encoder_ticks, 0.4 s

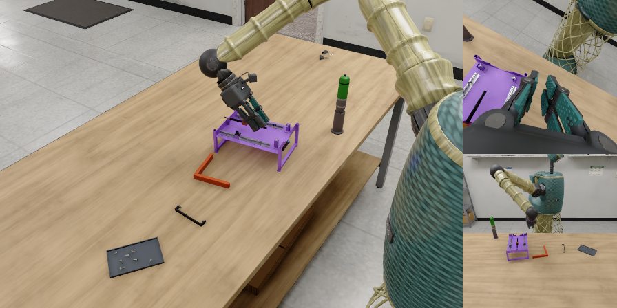R joints 146 55 11 105 -42 -92 -150, 521 -478 210, -63 18 -76, 25 97 2, 17. Torso joints 605. Base. Camera 414 646 946, 14 -78 -61, -99 -15 -3
3711,2677,2178,3245,1568,996,344,17,605,0,0,2048

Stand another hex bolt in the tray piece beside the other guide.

3656,2602,2260,3212,1613,1029,347,16,605,0,0,2048
